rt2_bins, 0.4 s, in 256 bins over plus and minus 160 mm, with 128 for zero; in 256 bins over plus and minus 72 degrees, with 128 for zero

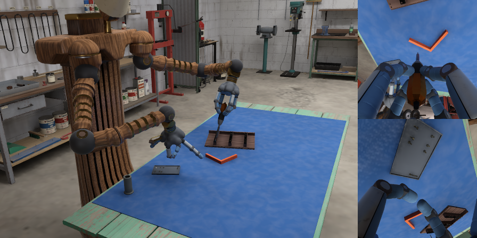R 502 -77 105, -7 38 -92, -5 92 39, 6, tips 0 -13 163, 145 0 158, 0 13 163, -146 0 157. L 634 243 260, -8 -47 -88, 62 67 -41, 24, tips 0 21 179, 22 0 178, 0 -23 179, -22 0 178. Base. Camera 1338 -1447 866, -48 81 -33, 87 50 -3

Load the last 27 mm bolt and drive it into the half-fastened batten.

0 125 138 122 113 110 190 248 128 128 128 128 128 128 128 128 128 128 128 128 156 181 130 153 139 186 243 128 128 128 128 128 128 128 128 128 128 128 128 128 128 128
